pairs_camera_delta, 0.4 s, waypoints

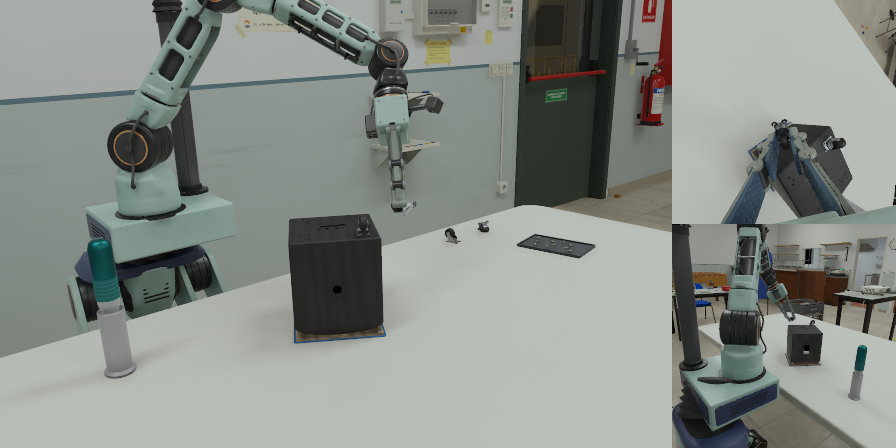R 114 -46 1035, 5 96 -27, -16 -26 -95, 19. Base. Camera 1216, -5 -96 -28

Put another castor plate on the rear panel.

position x=-21 y=-21 z=-36 rotation rx=-2.7 ry=-25.1 rz=+7.0 grip=-19 | base forward=+0 left=+0 turn_left=+0.0
